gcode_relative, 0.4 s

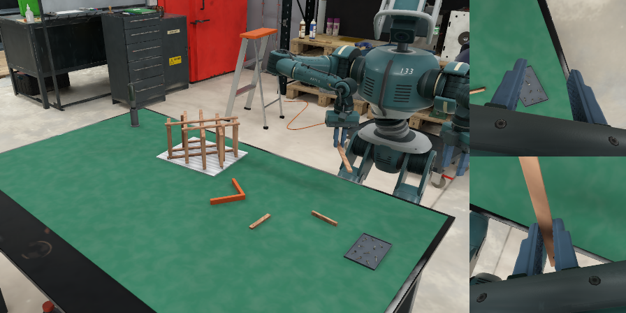R 357 -54 200, 1 1 -100, 62 -79 0, 13. L 438 340 273, 0 0 -100, 55 83 0, 46. Base. Camera 1643 535 821, -69 -58 -44, -65 76 1

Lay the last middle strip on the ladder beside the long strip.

T1 G91 G1 X4.4 Y-91.8 Z3.5 A0.1 B0.2 C-10.3 S0.2
